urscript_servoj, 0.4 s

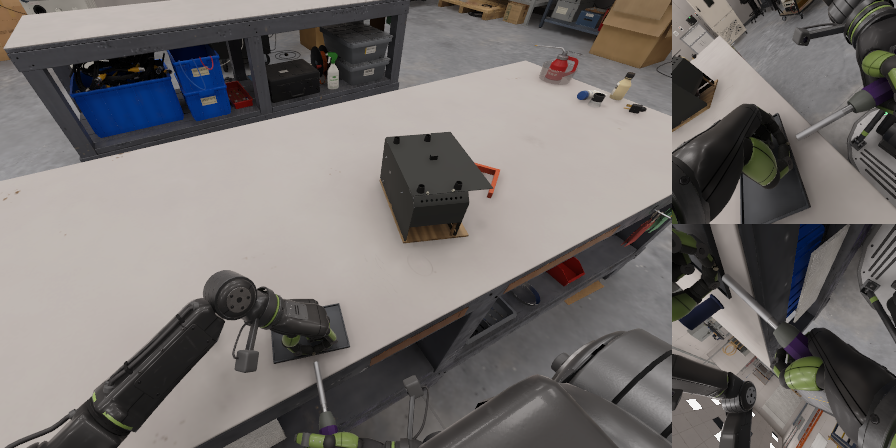R joints -17 50 -61 119 -139 -12 -45, 188 -13 39, 32 86 40, 33 29 -90, 0, tips 35 64 103, 20 39 66, 5 37 67, -9 32 64, -23 35 63. L joints 41 9 -65 88 71 -71 -40, 331 -106 1, -13 -2 -99, 23 97 -5, 0, tips 18 -40 105, 19 -54 107, 6 -44 68, -10 -42 61, -22 -41 55. Torso joints 397. Base. Head -26 46. Camera 92 -37 607, 62 -31 -72, -44 -90 0
servoj([-0.3054, 0.8677, -1.0598, 2.0754, -2.4206, -0.2043, -0.7797]) # right
rq_move(255) # right
set_thumb([0.035, 0.064, 0.103]) # right
set_index([0.020, 0.039, 0.066]) # right
set_middle([0.005, 0.037, 0.067]) # right
set_ring([-0.009, 0.032, 0.064]) # right
set_little([-0.023, 0.035, 0.063]) # right
servoj([0.7151, 0.1628, -1.1369, 1.5371, 1.2445, -1.2475, -0.7059]) # left
rq_move(255) # left
set_thumb([0.018, -0.040, 0.105]) # left
set_index([0.019, -0.054, 0.107]) # left
set_middle([0.006, -0.044, 0.068]) # left
set_ring([-0.010, -0.042, 0.061]) # left
set_little([-0.022, -0.041, 0.055]) # left
set_torso([0.397])
set_base([0.000, 0.000, 0.0000])
set_head([-0.4583, 0.8017])

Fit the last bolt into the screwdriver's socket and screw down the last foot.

servoj([-0.3196, 0.8665, -1.0525, 2.0804, -2.4209, -0.1999, -0.7902]) # right
set_thumb([0.034, 0.065, 0.102]) # right
set_index([0.021, 0.047, 0.058]) # right
set_middle([0.005, 0.046, 0.058]) # right
set_ring([-0.010, 0.043, 0.052]) # right
set_little([-0.022, 0.039, 0.045]) # right
servoj([0.7119, 0.1635, -1.1414, 1.5340, 1.2395, -1.2462, -0.7077]) # left
set_thumb([0.019, -0.043, 0.104]) # left
set_index([0.019, -0.054, 0.108]) # left
set_middle([0.006, -0.044, 0.069]) # left
set_ring([-0.010, -0.041, 0.061]) # left
set_little([-0.021, -0.040, 0.056]) # left
set_base([0.000, 0.000, 0.0002])
set_head([-0.4557, 0.8024])
